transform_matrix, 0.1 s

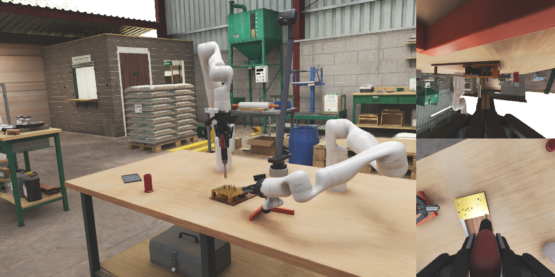R 387 -72 1012, 2 1 -100, -34 -94 -1, 35. L 482 111 846, -33 -90 -29, 94 -34 0, 0. Camera 1568 829 1297, -75 -63 -18, -64 77 -5
right matrix: 0.940 -0.342 0.016 0.387 -0.342 -0.940 0.007 -0.072 0.013 -0.012 -1.000 1.012; gripper: 0.035
left matrix: 0.100 0.939 -0.328 0.482 0.272 -0.343 -0.899 0.111 -0.957 0.001 -0.290 0.846; gripper: 0.000

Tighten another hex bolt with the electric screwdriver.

right matrix: 0.940 -0.341 0.014 0.386 -0.341 -0.940 0.004 -0.039 0.011 -0.009 -1.000 1.044; gripper: 0.026
left matrix: 0.100 0.939 -0.328 0.482 0.272 -0.343 -0.899 0.110 -0.957 0.001 -0.290 0.846
